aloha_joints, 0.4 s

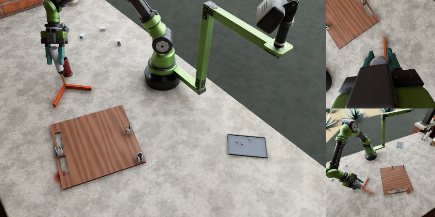R joints 39 25 -4 96 17 80 -134, 402 -201 173, 37 43 -82, 76 -64 1, 39. Camera 659 857 970, -41 -54 -74, -79 61 0
[0.686, 0.436, -0.073, 1.668, 0.304, 1.393, -2.340, 0.42]

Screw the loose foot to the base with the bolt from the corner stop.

[0.695, 0.448, -0.064, 1.647, 0.279, 1.426, -2.373, 0.31]
